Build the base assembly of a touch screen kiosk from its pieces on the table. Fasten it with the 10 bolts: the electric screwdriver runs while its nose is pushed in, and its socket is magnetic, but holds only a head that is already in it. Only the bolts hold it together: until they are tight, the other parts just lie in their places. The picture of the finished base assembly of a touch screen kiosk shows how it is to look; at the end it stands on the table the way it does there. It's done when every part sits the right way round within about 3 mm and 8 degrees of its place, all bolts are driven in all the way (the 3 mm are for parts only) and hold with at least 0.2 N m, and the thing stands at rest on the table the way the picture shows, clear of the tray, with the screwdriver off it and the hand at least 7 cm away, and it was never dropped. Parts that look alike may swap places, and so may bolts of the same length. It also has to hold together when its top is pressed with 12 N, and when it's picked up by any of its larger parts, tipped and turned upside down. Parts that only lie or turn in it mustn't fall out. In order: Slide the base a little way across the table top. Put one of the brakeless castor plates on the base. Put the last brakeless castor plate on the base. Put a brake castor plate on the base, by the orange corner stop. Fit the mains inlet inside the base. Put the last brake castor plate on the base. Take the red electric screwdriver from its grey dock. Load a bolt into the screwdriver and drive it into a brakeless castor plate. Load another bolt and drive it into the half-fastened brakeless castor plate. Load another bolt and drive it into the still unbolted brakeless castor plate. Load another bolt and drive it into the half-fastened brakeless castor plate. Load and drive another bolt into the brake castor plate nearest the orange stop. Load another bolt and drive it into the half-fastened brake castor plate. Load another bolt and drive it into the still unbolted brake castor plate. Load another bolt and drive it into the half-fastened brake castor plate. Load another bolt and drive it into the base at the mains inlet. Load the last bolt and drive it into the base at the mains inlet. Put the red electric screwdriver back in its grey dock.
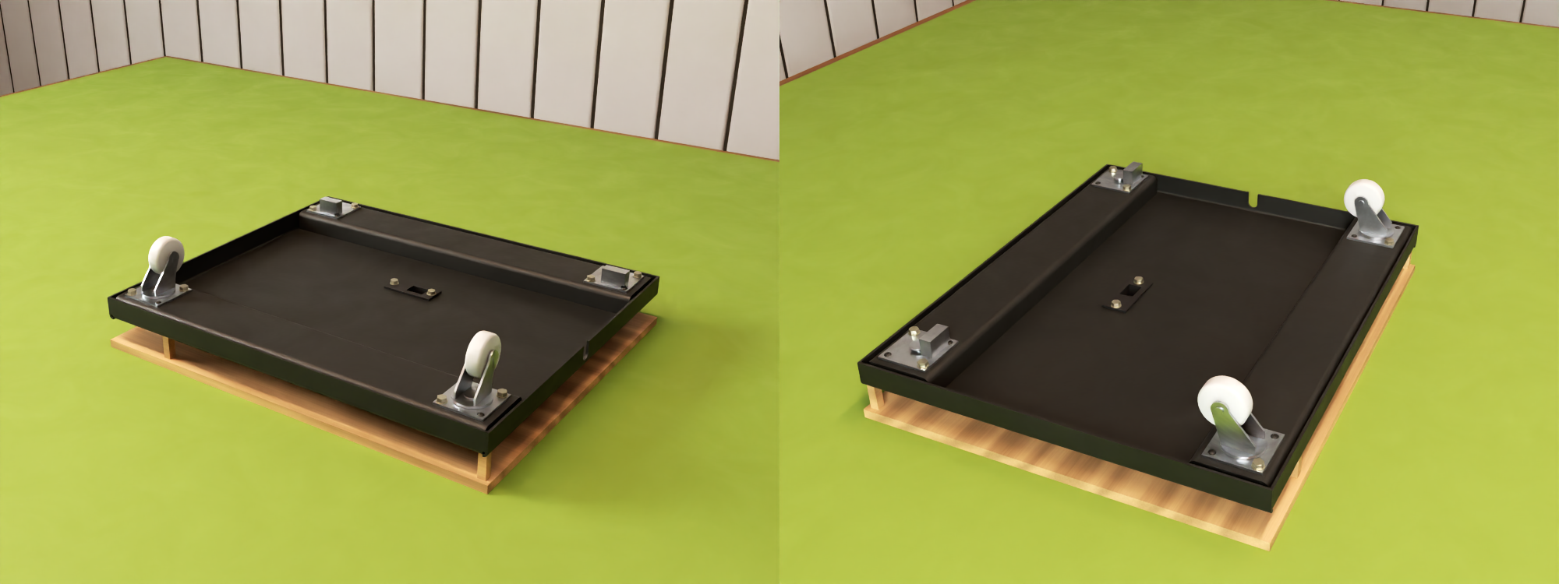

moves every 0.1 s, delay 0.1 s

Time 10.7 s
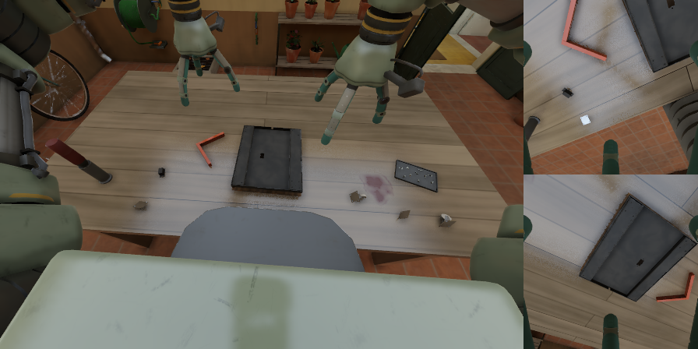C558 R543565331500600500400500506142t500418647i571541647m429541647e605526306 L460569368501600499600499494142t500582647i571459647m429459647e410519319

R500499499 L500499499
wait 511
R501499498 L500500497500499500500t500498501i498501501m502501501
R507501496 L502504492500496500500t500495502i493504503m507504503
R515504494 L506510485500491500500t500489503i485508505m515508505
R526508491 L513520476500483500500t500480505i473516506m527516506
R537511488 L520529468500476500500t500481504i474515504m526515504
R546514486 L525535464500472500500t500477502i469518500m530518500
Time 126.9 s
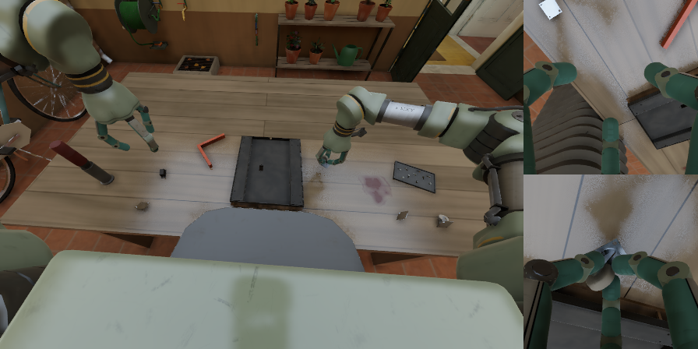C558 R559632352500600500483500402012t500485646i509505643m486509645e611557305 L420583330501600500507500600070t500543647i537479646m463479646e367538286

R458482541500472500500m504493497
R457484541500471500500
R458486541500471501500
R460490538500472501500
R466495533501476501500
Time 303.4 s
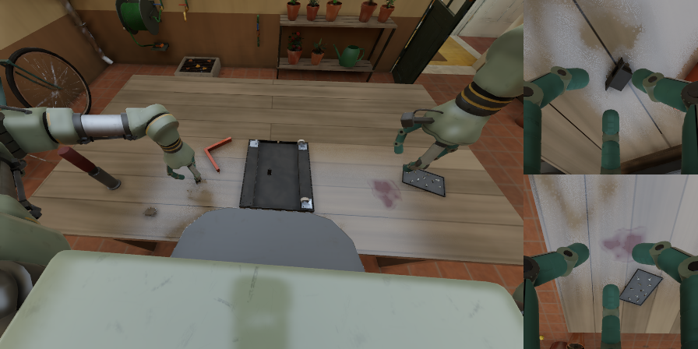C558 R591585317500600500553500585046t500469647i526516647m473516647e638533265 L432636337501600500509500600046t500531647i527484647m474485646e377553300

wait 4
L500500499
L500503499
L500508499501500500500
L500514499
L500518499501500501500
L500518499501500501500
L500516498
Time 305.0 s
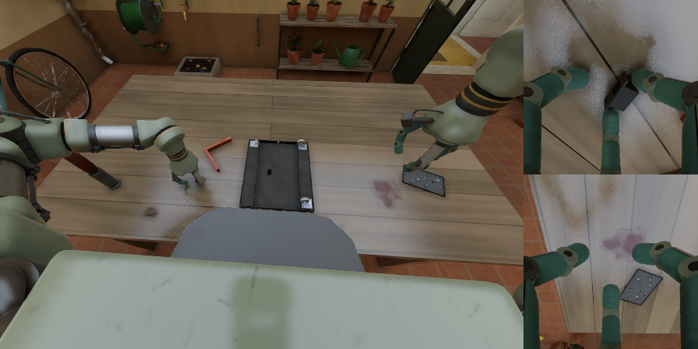C558 R591585317500600500553500585046t500469647i526516647m473516647e638533265 L432645337500600501509499600046t500531647i527484647m474485646e378558301

Lt500495500i495503500m504502500
hold
Lt500496500m504502500
Lt500497499i496502499m503502499
Lt500495498i494504497m505503498
Lt500499500i499501500m500500501
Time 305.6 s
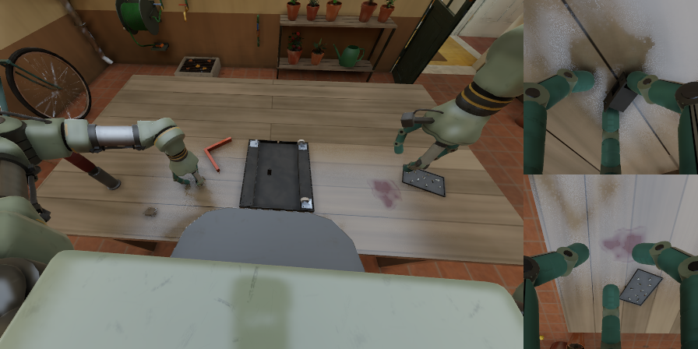C558 R591585317500600500553500585046t500469647i526516647m473516647e638533265 L432645337500600501509499600035t500525647i522487647m478487646e378558301

Lt500497501i497502501m502502501
Lt500501500i500500501m500501500
Lt500496499i495503498m506503498
hold
Lt500495499i495502498m505503498
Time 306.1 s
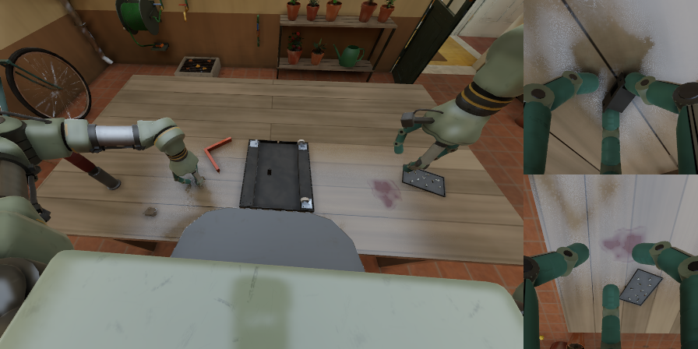C558 R591585317500600500553500585046t500469647i526516647m473516647e638533265 L432645337500600501509499600028t500523646i517490645m481488646e378558301

Lm503504499
hold
Lm503505499
L499497499
L499494499
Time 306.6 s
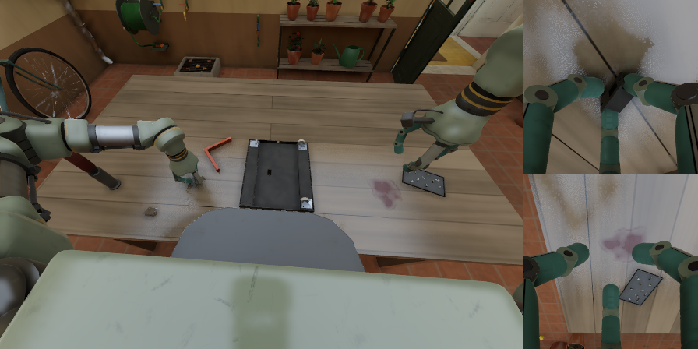C558 R591585317500600500553500585046t500469647i526516647m473516647e638533265 L432645337500600501509499600024t500521646i513492644m481488646e378558301

L500488499m503505498e500491501
L500480499
L501476499
L500476498m503505498
L500482498
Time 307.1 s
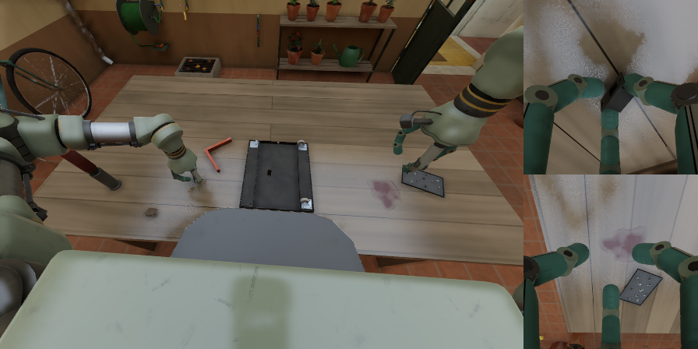C558 R591586317500600500553500585046t500469647i526516647m473516647e638534265 L432641337500600501509499600024t500522646i513492644m481488646e378556301

hold
hold
hold
Lm503506498
hold
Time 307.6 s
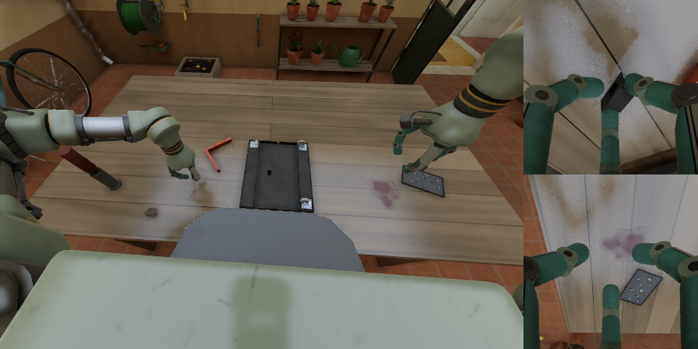C558 R591586317500600500553500585046t500469647i526516647m473516647e638534265 L432637337500600501509499600024t500522646i513492644m481488646e377553301

hold
Lm503505498
hold
hold
Lt500496498
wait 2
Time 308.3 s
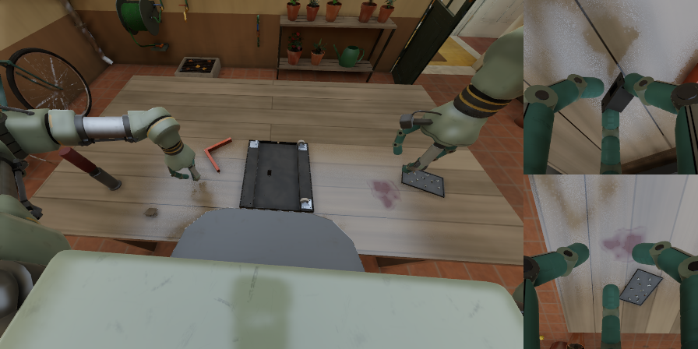C558 R591586317500600500553500585046t500469647i526516647m473516647e638534265 L432637337500600501509499600024t500522646i513492644m481489646e377553301

hold
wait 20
L500498499499500501500
L502498496496498503500
L505499493491494507500
L511500486484490513500
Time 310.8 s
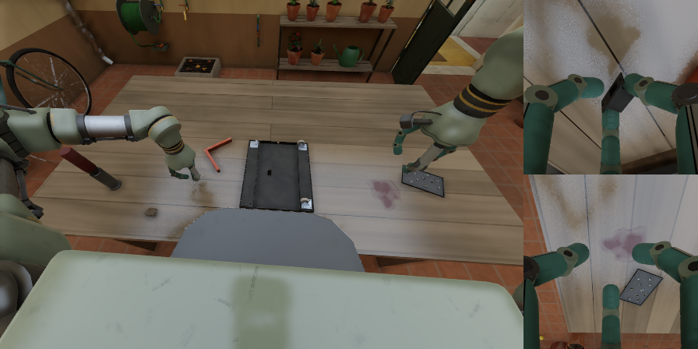C558 R591586317500600500553500585046t500469647i526516647m473516647e639534265 L432636336498600498508502600024t500522646i513492644m481489646e378553301

L515500481478486519500
L518499477474484524500
L519499475473483527500
L518499473473483529500
L517500472473484530500
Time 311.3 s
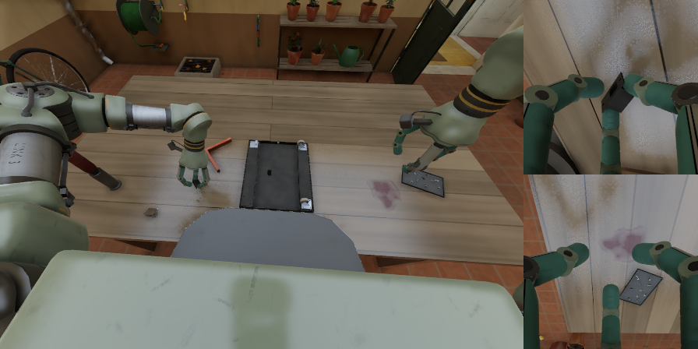C558 R591586317500600500553500585046t500469647i526516647m473516647e638534265 L438637327474590464482532593024t500522646i513492644m480489646e395553316

L517502472474485532500
L517505474476487532500
L516511477479489529500
L513514482484492524500
L508517487489495516500
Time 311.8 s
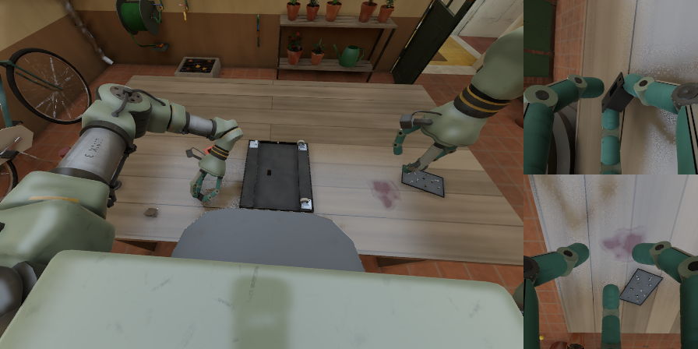C558 R591586317500600500553500585046t500469647i526516647m473516647e638534265 L444638316453554430448546571024t500522646i513492644m480489646e423561328

L503517492494498509500
L500514496
L499510498t500498499m502504499
Lt500499500m500501500
L499503499t500501500i501499500m499499500
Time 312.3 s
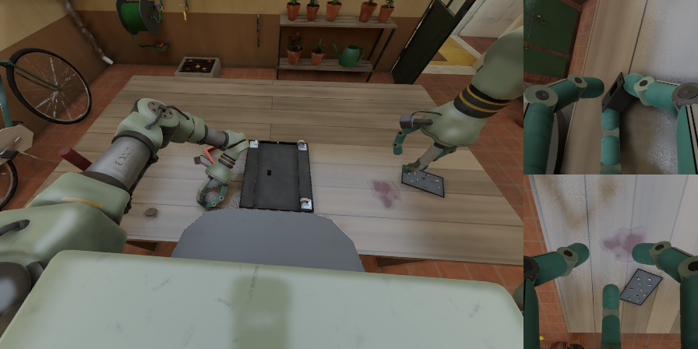C558 R591586317500600500553500585046t500469647i526516647m473516647e638534265 L446644314449542425440546566025t500522646i513492644m480489647e435570328

Lt500502500i502499500m498499500
Lt500504500i504498500m497498500
Lt500504500i504498500m496498500
Lm496498500
Lm496498500
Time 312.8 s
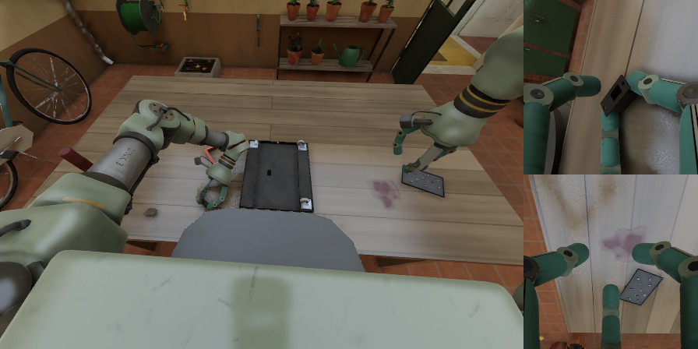C558 R591586317500600500553500585046t500469647i526516647m473516647e638534265 L446645314449543425441546566032t500526646i517490644m478487646e435570328

Li501499500m496499500
Lm496499500
L500499499t500503500i506497501m493498500
L500499500t500504500i507496502m492498501
L501498502i507496502m491498501
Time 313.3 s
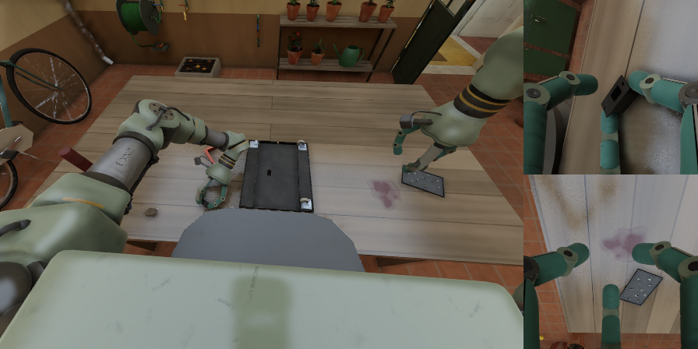C558 R591586317500600500553500585046t500469647i526516647m473516647e638534265 L446644314449543425441546566037t500528646i520488645m476485646e435570328

L503499504t500504500i505498501
L505499507t500503501i503499501m493499501
L507499509t500503501m494500501
L508497511
L507492511t500499500i498501500m501503500
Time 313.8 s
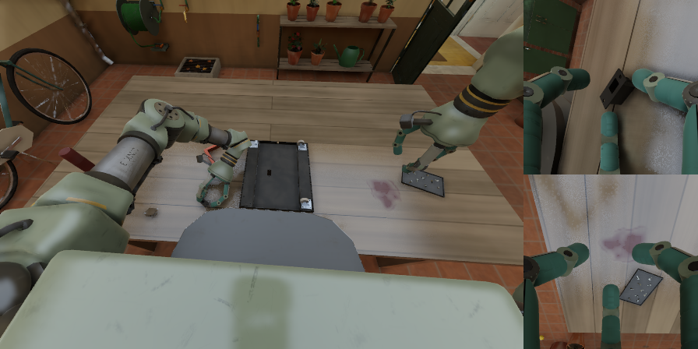C558 R591586317500600500553500585046t500469647i526516647m473516647e638534265 L448644316449543425441546566048t500531646i526485646m471482647e437570329

L506487510t500495499i495503498m506505498
L504484507t500499500i501499500m503502500
L503486504
L502490501m499499501
hold
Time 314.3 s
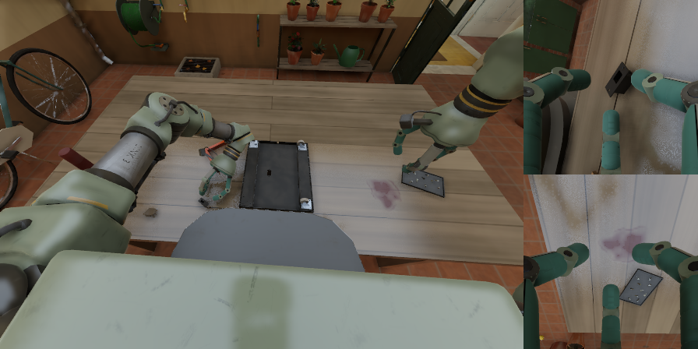C558 R591586317500600500553500585046t500469647i526516647m473516647e638534265 L450640320449543425441545566045t500530647i526485646m473485647e441567329

hold
L499499499
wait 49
Lt500505502i504498502m496497502
Lt500521505i516491504m484490504
Lt500535503i531482503m469482503
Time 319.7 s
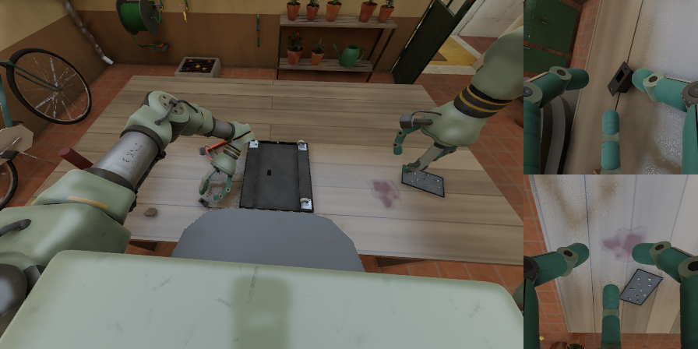C558 R591586317500600500553500585046t500469647i526516647m473516647e638534265 L450639320449543425441546566051t500533648i529483647m471483648e441566330

Lt500541499i536480499m467481500
Lt500529496i526485497m474485497
Lt500516496i515492496m484491496
Lt500511497i509495498m490494497
Lt500510497
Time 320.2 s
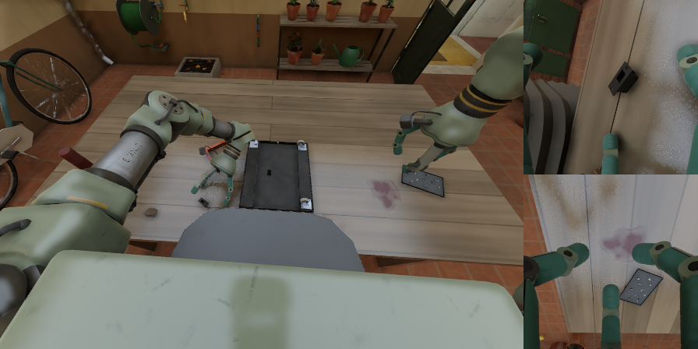C558 R591586317500600500553500585046t500469647i526516647m473516647e638534265 L450639320449543425440545566135t500574649i566462648m434462648e441566330

Lt500509497m494498498
Lt500509496m495499498
Lt500505497i498501499m498501498
L497500498501501497500t500498498i496502499m502503499
L497498497503501494500t500494499i494503499m505504499
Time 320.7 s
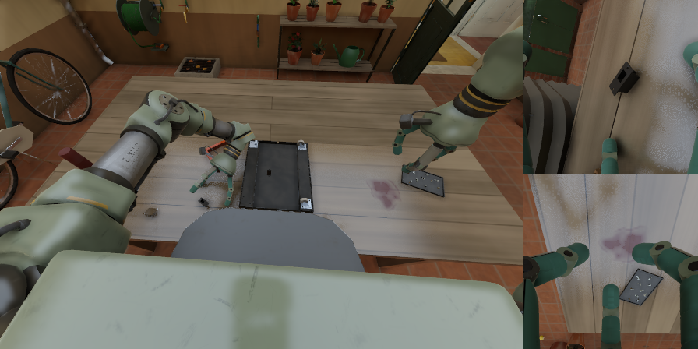C558 R591586317500600500553500585046t500469647i526516647m473516647e638534266 L450639320449543425440545566142t500577647i571460647m431459647e441566330

L497496495507503488500t500489500i490506500m510507500
L497494493511505483500t500490500i489506500m511507500
L497493491515507479500t500492500i489506500m511507500
L497495490517508476500t500495500i490506500m511506500
L497495490518508475500t500496500i490506500m511506500
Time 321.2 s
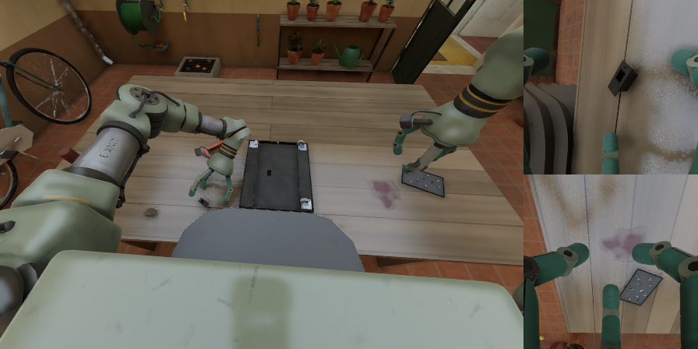C558 R591586317500600500553500585046t500469647i526516647m473516647e638534265 L450638319454558433451546574115t500565646i557467647m443467646e428561329

L497496490519509475500t500495500i489506500m511506500
L496496490519510476500t500494500i490506500m511506500
L496497489520511477500t500492500i490506499m511506498
L496497489521512478500t500491500i490506495m510506494
L496498488522513478500t500491500i490506492m510506490
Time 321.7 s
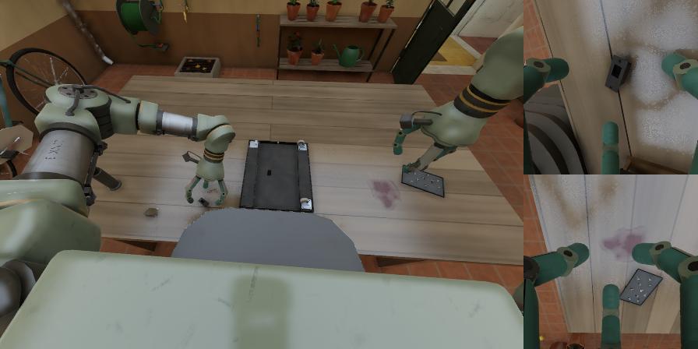C558 R591586317500600500553500585046t500469647i526516647m473516647e638534265 L449638316471586459478536591086t500557647i542476646m459476646e405557322

L496502488523513479500t500491500i488507487m511507488
L496507488523513479500t500489495i489506490m510506491
L497508489520512483500t500488492i490506494m509505496
L498506491515509487500t500488489i497502498m503502499
L499503494509506492500t500487490i496502500m503502500
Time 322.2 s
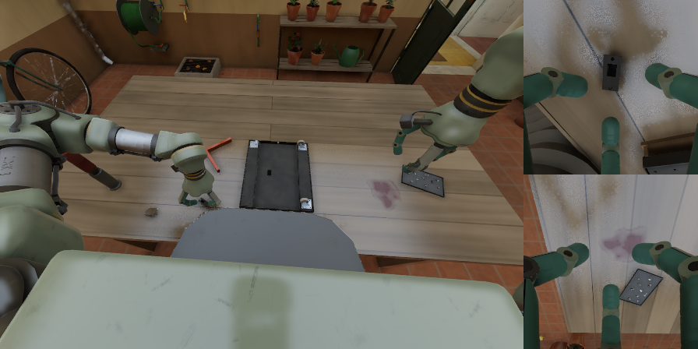C558 R591586317500600500553500585046t500469647i526516647m473516647e638534265 L448640312494600492502508600050t500541643i525485633m475486633e386559309

Lt500490494i498501500
L500500499t500493497
L500500499t500500502i498501499m503502499
Lt500500501i491505495m509505495
Lt500493497i484509490m516509490
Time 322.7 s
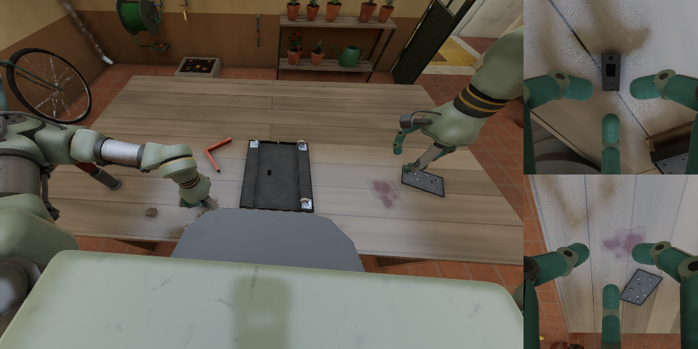C558 R591586317500600500553500585046t500469647i526516647m473516647e638534266 L448641311501600500508500600036t500528634i521488632m479488632e382560305

Lt500497498i502499501m498499501
Lm493496504
Li510494506
hold
hold
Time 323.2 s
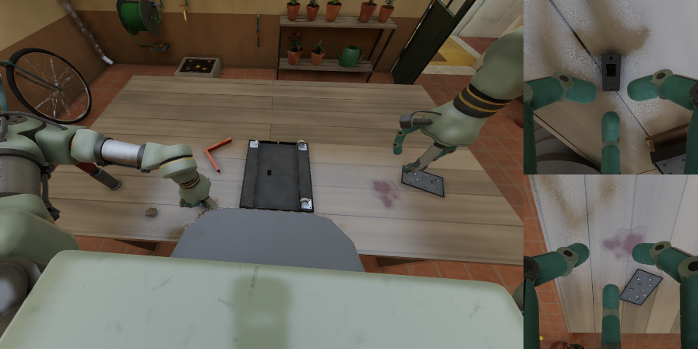C558 R591586317500600500553500585046t500469647i526516647m473516647e638534266 L449641311501600500508500600033t500525633i521488632m480488632e382560305

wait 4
L500503499
L500508498
L500513498500500501500
L500514498
L500512499
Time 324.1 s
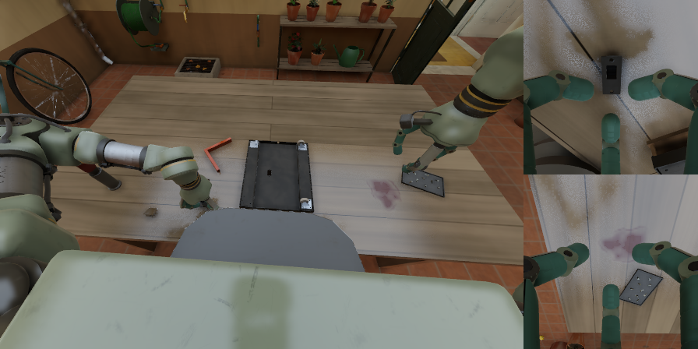C558 R591586317500600500553500585046t500469647i526516647m473516647e638534266 L449643311501600500508500600034t500525633i521487633m479488633e383562305

L500509499
hold
hold
L499500499
Lt500495500i496502500m504502500
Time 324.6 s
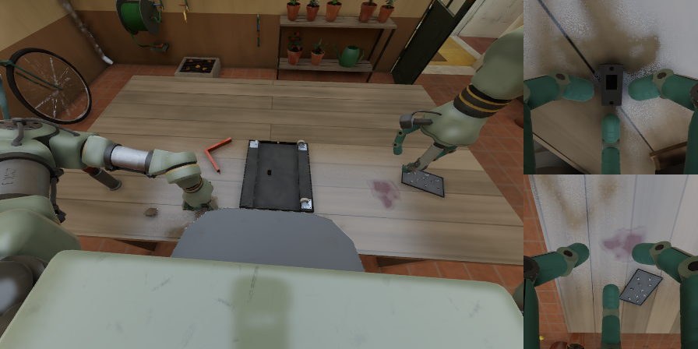C558 R591586317500600500553500585046t500469647i526516647m473516647e638534265 L449647311500600500508500600034t500525633i521487633m479488633e384564306

Lt500494500i496503500
Lt500499500i499501500m501500500
Lt500498499i497502498m503502498
Lt500498499i497502498m503502498
hold
Lt500498499i498501499
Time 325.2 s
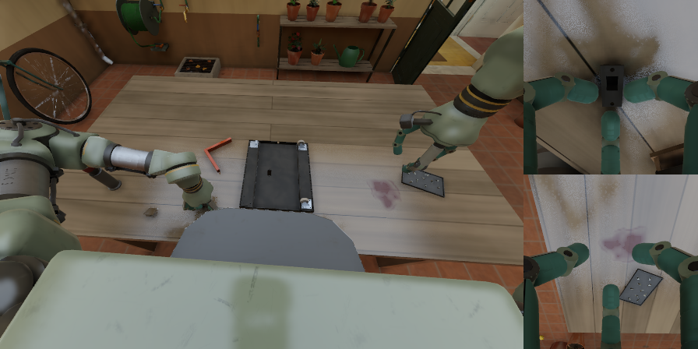C558 R591586317500600500553500585046t500469647i526516647m473516647e638534265 L448647311500600500508500600025t500521632i517490632m483490631e383564306

Lt500498499i498501499m502501499
Lt500499500i499501500m501501500
Lt500499500i498501500m502501500
Lt500499500
L500499499t500498500
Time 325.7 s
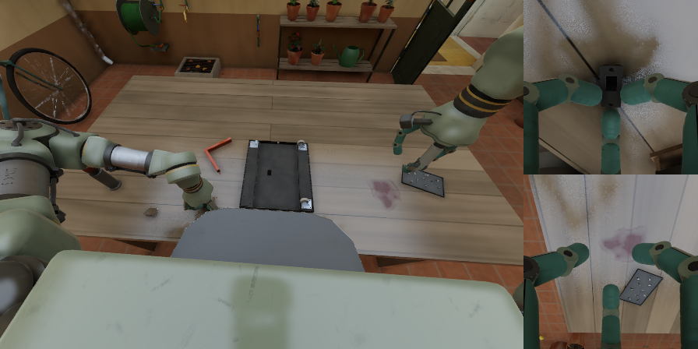C558 R591586317500600500553500585046t500469647i526516647m473516647e638534265 L448647311500600500508500600019t500518631i515492631m485492631e383564306

Li498501500m501501500
Lm501501500
Lt500498499
Li498502499m502501500
L500499499t500497499
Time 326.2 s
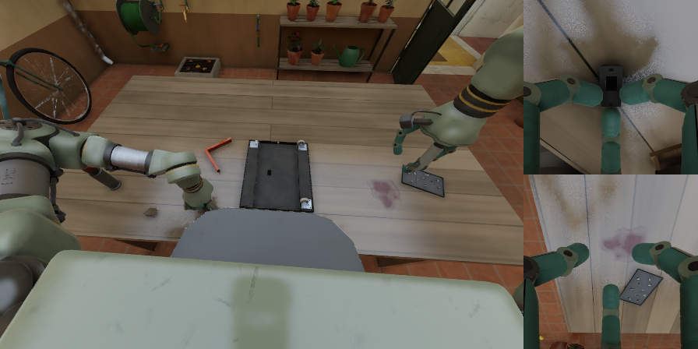C558 R591586317500600500553500585046t500469647i526516647m473516647e638534265 L449647311500600500508500600017t500517632i514492631m487493631e383564306

hold
L500498499
hold
L499497499
L499496499i497503499
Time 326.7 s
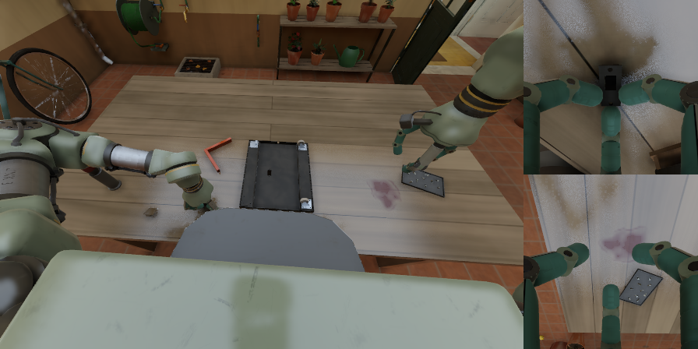C558 R591586317500600500553500585046t500469647i526516647m473516647e638534265 L449647311500600500508500600015t500517632i514491632m488493631e384564306

L500494499
L500488499
L500481500m501500500
L500478500i497504498
L500480500
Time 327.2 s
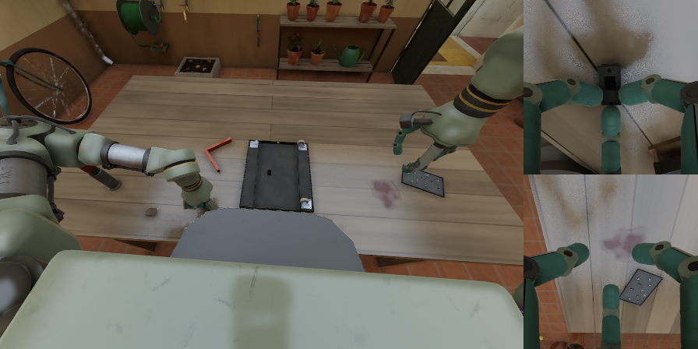C558 R591586317500600500553500585046t500469647i526516647m473516647e638534265 L449644311500600500508500600015t500517632i513491632m489493631e383562306

L500486499
Lt500497499
hold
Li498504497
hold
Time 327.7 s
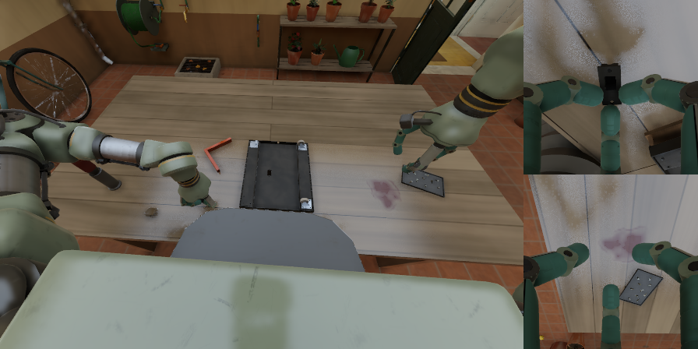C558 R591586317500600500553500585046t500469647i526516647m473516647e638534266 L449638311500600500508500600014t500517633i513491632m489493631e382559306

hold
hold
Li498504498
hold
hold
hold
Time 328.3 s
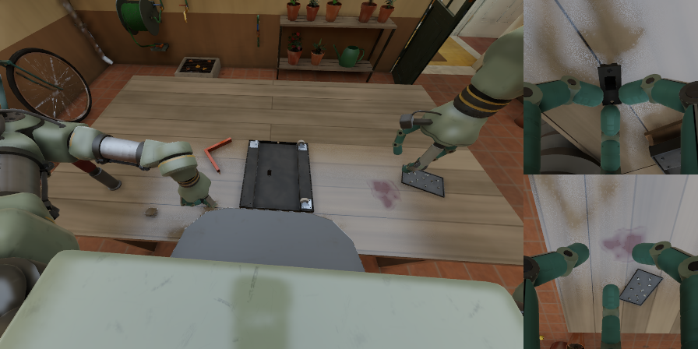C558 R591586317500600500553500585046t500469647i526516647m473516647e638534265 L449638311500600500508500600014t500517633i513491632m489493631e382559306

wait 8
Li499504498
hold
hold
hold
hold
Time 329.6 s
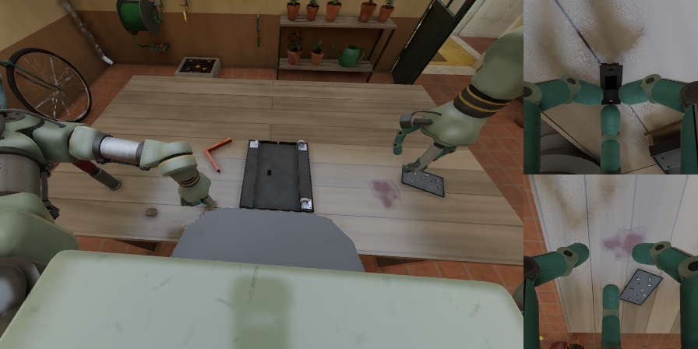C558 R591586317500600500553500585046t500469647i526516647m473516647e638534265 L449638311500600500508500600015t500517633i514492632m489493631e382559306

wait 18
L500499500t500497498
L505497502500503499500
L512494506499507498500
L524489512498514496500
L535485518497520494500
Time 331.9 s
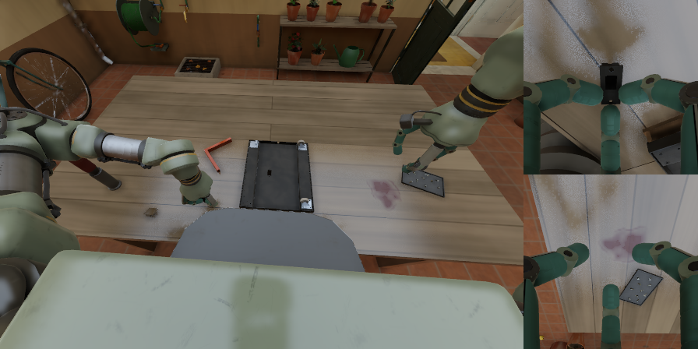C558 R591586317500600500553500585046t500469647i526516647m473516647e638534266 L451638312501600500512500599015t500517633i514492632m489493631e383559307

L545481522496525492500
L550479524496527491500
L552481526496528490500
L552484528497529489500
L551489528497529488500
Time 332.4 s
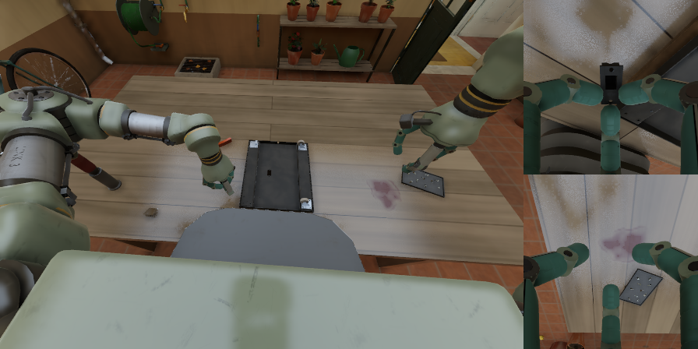C558 R591586317500600500553500585046t500469647i526516647m473516647e638534265 L470631322511599492546502589015t500517633i514492632m489493631e395555316

L550492527498529488500
L550497526499528487500
L551500525500528487500
L549505524500527487500
L547509523501525487500
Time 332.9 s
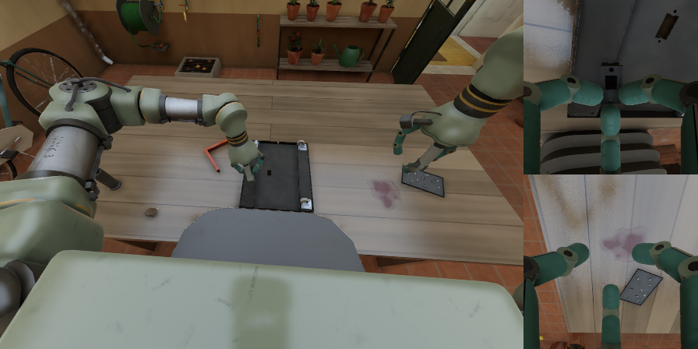C558 R591586317500600500553500585046t500469647i526516647m473516647e638534265 L492629333522596482578494563015t500517633i514492632m489493631e411556325

L537514520501520489500
L527517516501514492500
L515516510501508495500
L506513505
L500508501
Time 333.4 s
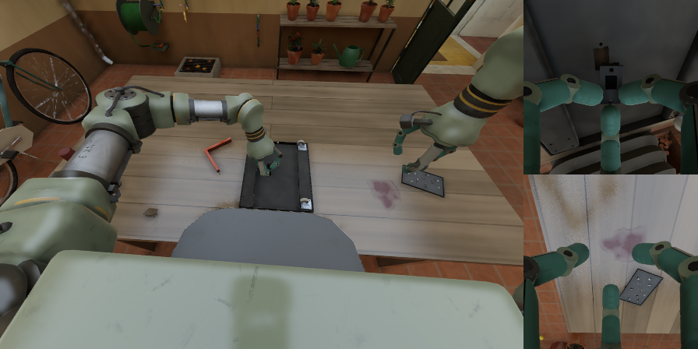C558 R591586317500600500553500585046t500469647i526516647m473516647e638534265 L505636341529593476589483542015t500517633i514492632m489493631e425563328

hold
L498500499501500500500
L499499499
hold
hold
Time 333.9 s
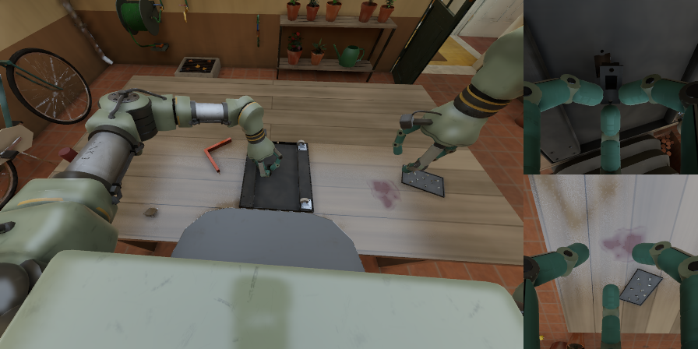C558 R591586317500600500553500585046t500469647i526516647m473516647e638534265 L505637341529593477589482542015t500517633i514492632m489493631e425564328

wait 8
Li497503499
hold
hold
hold
hold
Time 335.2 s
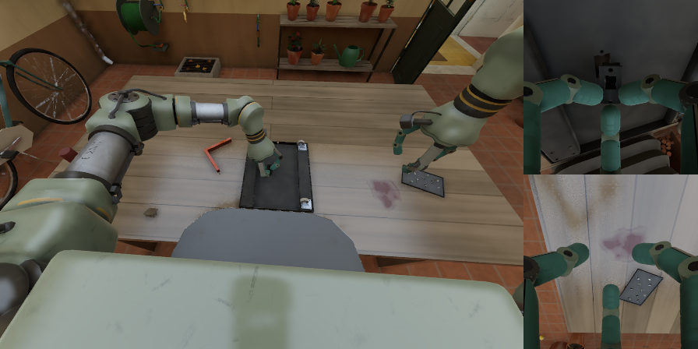C558 R591586317500600500553500585046t500469647i526516647m473516647e638534265 L505637341529593477589482542014t500516632i514492633m489493631e425564328

Li497504497
hold
hold
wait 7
L499500499
L499501499499500500500
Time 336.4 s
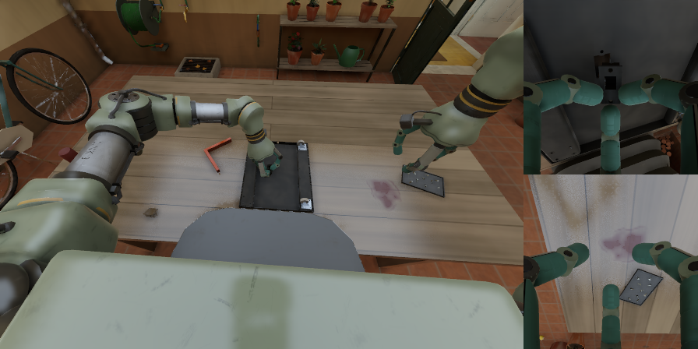C558 R591586317500600500553500585046t500469647i526516647m473516647e638534265 L505637341529593477589482542014t500516632i514492633m489493631e425564328

L499503499499500501500
L499504498498500501500
L500504498499500501500
L500503498499500501500
L499502499
